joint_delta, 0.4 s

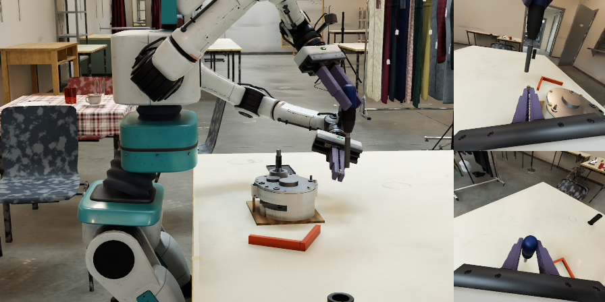R joints 134 7 -121 99 -84 93 128, 505 -145 298, 45 -54 -71, -77 -64 0, 34. L joints 59 24 -73 69 -45 57 -68, 493 -80 105, -16 -93 -32, -95 6 30, 4. Torso joints 314. Base. Camera 140 -1693 519, 4 98 -21, 100 -4 -1

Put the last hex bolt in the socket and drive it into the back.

R501500501500500501500490 L466423550416500520318496 B500500500
